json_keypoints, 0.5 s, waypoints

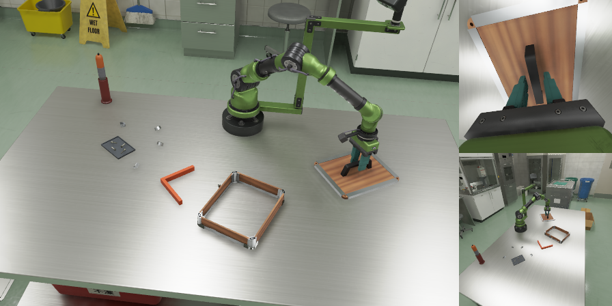R 237 436 46, 0 1 -100, -86 -51 0, 34. Camera 1494 81 1092, -76 -7 -64, -11 99 3
{"arm": {"points": [237.3, 435.2, 166.2, 260.2, 449.8, 46.2, 213.8, 422.1, 46.2]}}

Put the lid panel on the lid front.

{"arm": {"points": [237.2, 435.0, 170.3, 245.5, 441.0, 50.3, 228.3, 430.8, 50.3]}}
